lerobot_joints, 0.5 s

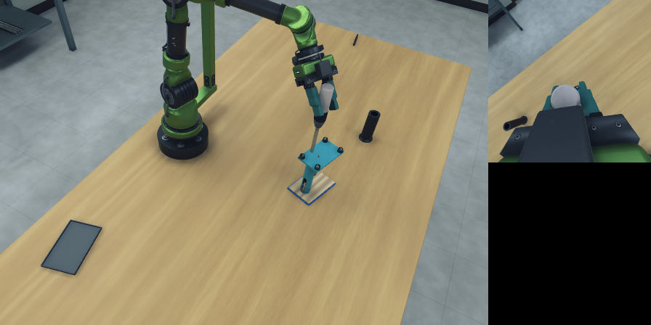R joints 15 -2 29 102 -48 61 42, 443 19 1090, 57 -30 -76, -50 -87 -2, 37. Camera 613 -773 1724, -30 61 -74, 87 48 4
{"j1.pos": 15.1, "j2.pos": -1.9, "j3.pos": 29.2, "j4.pos": 102.3, "j5.pos": -48.1, "j6.pos": 60.9, "j7.pos": 42.2, "grip.pos": 39}

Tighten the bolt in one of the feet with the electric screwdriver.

{"j1.pos": 16.2, "j2.pos": -6.2, "j3.pos": 27.0, "j4.pos": 107.3, "j5.pos": -43.8, "j6.pos": 57.4, "j7.pos": 40.2, "grip.pos": 29}
